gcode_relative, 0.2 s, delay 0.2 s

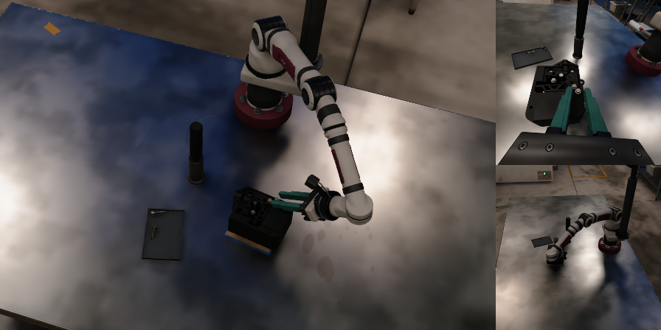R 375 144 110, -26 -77 -58, -95 31 2, 22. Camera 1371 277 1568, -59 -13 -80, -29 96 5

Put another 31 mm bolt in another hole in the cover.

G91 G1 X0.2 Y1.5 Z1.3 A0.0 B0.0 C0.0 S14.7
